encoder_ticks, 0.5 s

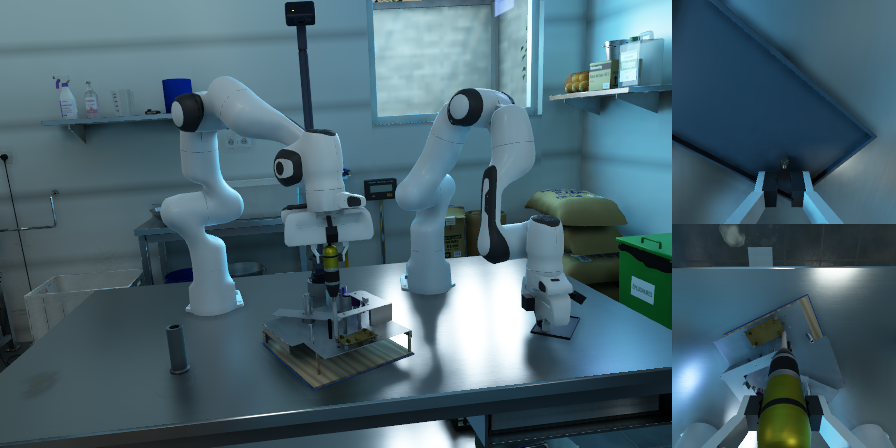R joints 23 12 14 113 -6 53 40, 547 -4 275, 6 1 -100, 0 -100 -1, 35. L joints -41 25 12 143 -22 13 -101, 467 550 20, 0 0 -100, 100 -5 0, 11. Camera 1630 -83 572, -98 9 -20, 10 99 -6
2315,2183,2205,3334,1983,2651,2505,35,1583,2336,2179,3680,1794,2193,894,11

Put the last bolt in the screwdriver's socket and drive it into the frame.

2316,2181,2204,3335,1979,2650,2508,24,1583,2336,2179,3680,1795,2193,894,11
